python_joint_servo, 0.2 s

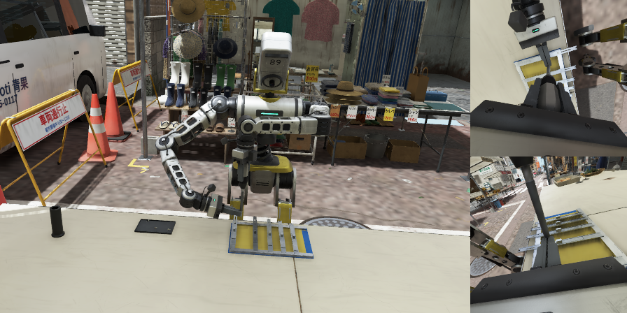R joints 39 50 -71 82 -29 55 -111, 410 -117 846, 0 97 -25, 100 -1 -1, 1. L joints 95 -5 -90 75 -85 90 -40, 410 -106 1004, -1 -1 -100, -86 51 0, 30. Torso joints 431. Base. Camera 1835 -142 1608, -94 0 -34, -2 100 5
right.servo_j([0.683, 0.880, -1.240, 1.423, -0.506, 0.953, -1.938])
right.gripper.move(0.001)
left.servo_j([1.652, -0.088, -1.578, 1.317, -1.486, 1.573, -0.702])
left.gripper.move(0.030)
torso.move(0.431)
base.move(0.000, 0.000, 0.000)

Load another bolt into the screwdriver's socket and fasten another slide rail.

right.servo_j([0.683, 0.881, -1.239, 1.424, -0.506, 0.952, -1.937])
right.gripper.move(0.000)
left.servo_j([1.657, -0.086, -1.581, 1.320, -1.481, 1.571, -0.527])
left.gripper.move(0.000)
